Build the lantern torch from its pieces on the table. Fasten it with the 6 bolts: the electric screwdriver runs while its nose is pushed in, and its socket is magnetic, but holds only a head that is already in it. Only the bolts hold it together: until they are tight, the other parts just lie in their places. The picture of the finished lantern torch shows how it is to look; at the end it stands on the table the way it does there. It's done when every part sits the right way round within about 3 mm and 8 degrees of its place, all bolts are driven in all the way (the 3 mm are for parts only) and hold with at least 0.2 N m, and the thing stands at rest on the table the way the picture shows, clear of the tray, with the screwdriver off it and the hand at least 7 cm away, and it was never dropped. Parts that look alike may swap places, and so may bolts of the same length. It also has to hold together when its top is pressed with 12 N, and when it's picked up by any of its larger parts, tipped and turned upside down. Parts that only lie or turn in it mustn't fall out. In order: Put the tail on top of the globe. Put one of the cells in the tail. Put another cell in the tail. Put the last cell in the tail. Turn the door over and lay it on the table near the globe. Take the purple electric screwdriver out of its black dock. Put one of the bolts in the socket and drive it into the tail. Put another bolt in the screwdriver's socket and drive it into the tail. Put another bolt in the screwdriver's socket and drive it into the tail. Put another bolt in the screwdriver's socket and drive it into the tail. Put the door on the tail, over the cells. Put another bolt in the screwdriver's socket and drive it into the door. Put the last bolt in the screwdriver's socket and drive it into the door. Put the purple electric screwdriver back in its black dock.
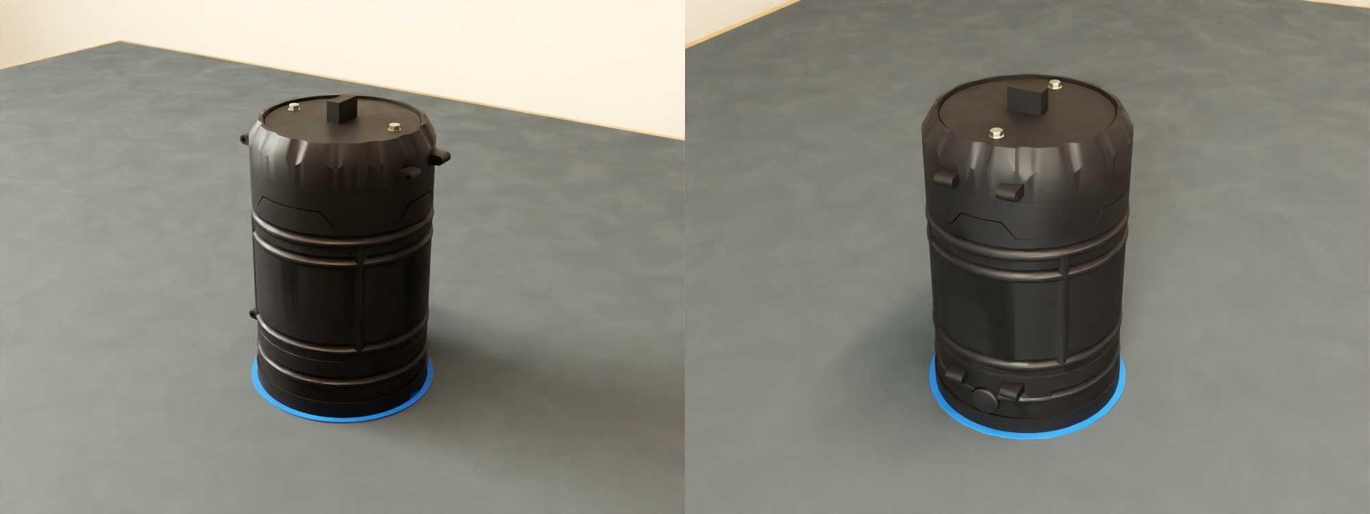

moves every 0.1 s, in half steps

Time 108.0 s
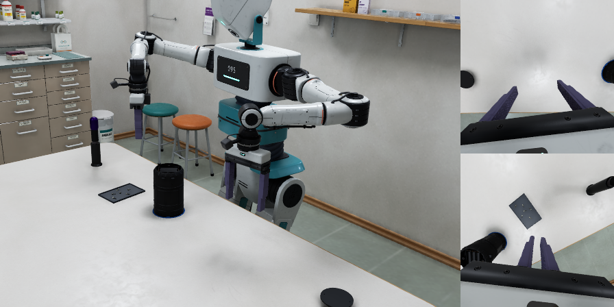C520 R419643688500600502493498600017e414565762 L519653572500600501420500561107e591581585

L571520430498476500500
L573522431500478500500
L573522431500478500500
L573522431498478500500
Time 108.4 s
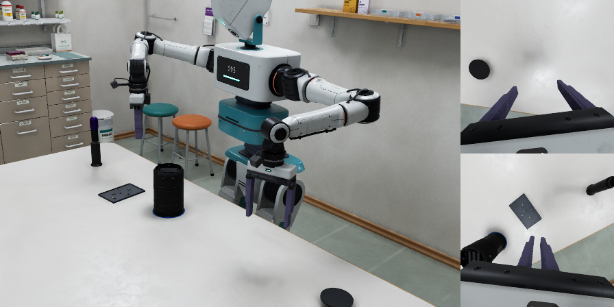C520 R419643688500600502493498600017e414565762 L536658556500600501411499546107e600579590

L572524432498478500504
L572526432498476500500
L572526432498476500500
L570528432498476500500
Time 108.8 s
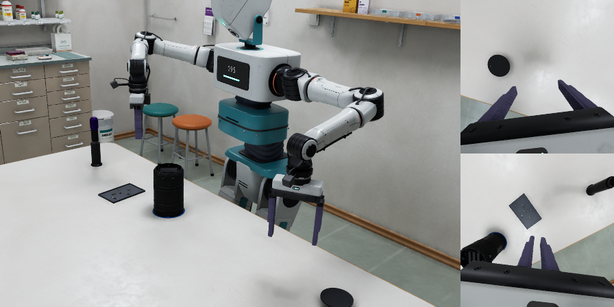C520 R419643688500600502493498600017e414565762 L552663541499600500404499529111e603578592

L570530434498476500497
L569534436500476498500
L569538436500476498500
L565542439498474500500
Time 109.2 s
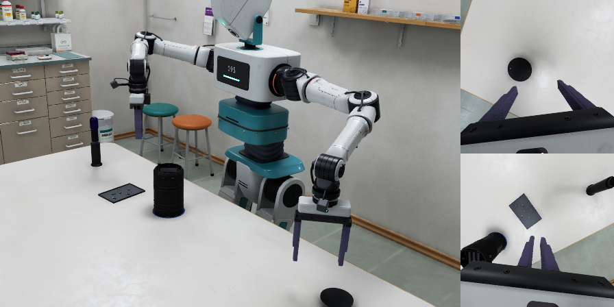C520 R419643688500600502493498600017e414565762 L567671527500600501400500510108e600580590

L557544446498474500500
L548540454498478500500
L535534464498482500500e465516483
L525526474498486498500
